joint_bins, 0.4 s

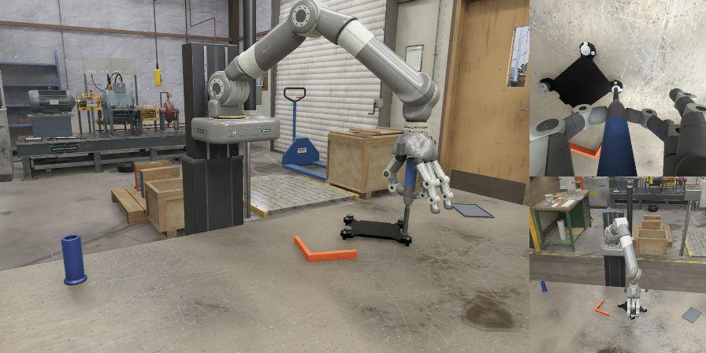R joints -21 52 0 76 -17 60 2, 681 233 140, 1 -1 -100, 100 6 1, 22, tips 0 -26 157, 30 94 176, 0 20 159, -30 94 176. Torso joints 800. Base. Camera 1335 -644 426, -83 52 -22, 53 85 0

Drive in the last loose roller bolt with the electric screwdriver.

127 122 127 139 130 115 134 13 128 128 128 128 128 128 128 128 128 128 128 128 128 128 128 128
